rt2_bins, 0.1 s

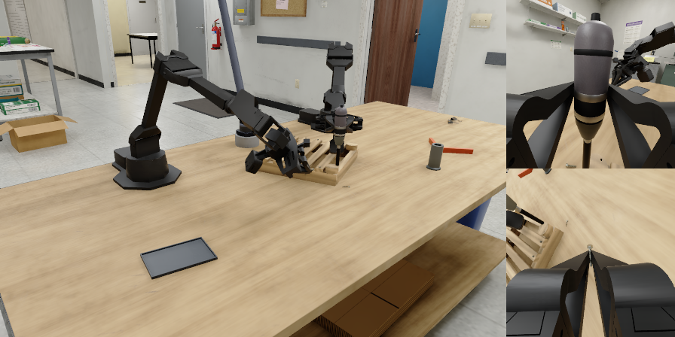R 551 -239 119, 11 69 -72, 77 -52 -38, 2. L 487 -29 185, 65 -75 9, -76 -66 -1, 35. Camera 1199 -961 512, -71 59 -37, 64 77 0

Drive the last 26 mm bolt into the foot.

0 128 128 128 128 128 128 255 128 128 128 128 128 128 160
